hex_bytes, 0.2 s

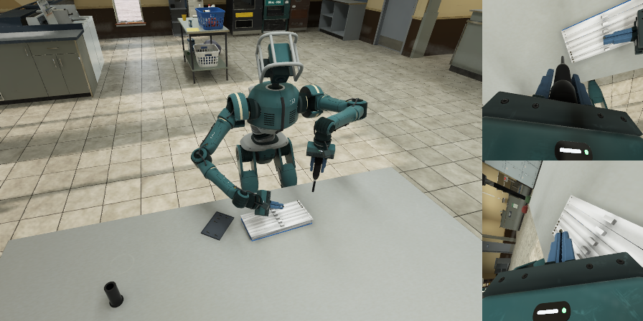R 179 915 952, 87 43 24, -12 66 -74, 2. L 330 734 996, 0 100 0, -97 0 24, 35. Base. Camera 999, 0 57 82, 100 0 0

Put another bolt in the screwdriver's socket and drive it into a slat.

89A76F93C8D79353ECFFF81382A808800800800FFF800800800
